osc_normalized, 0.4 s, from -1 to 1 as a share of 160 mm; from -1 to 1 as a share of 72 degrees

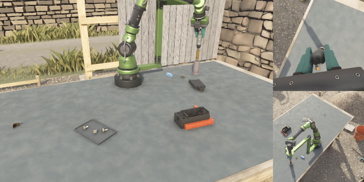R 32 476 257, -25 37 -89, 82 57 0, 30. Camera 1104 -386 493, -84 33 -43, 37 93 -1

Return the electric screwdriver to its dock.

[0.000, 0.001, -0.120, 0.000, 0.000, 0.000, 0.99]
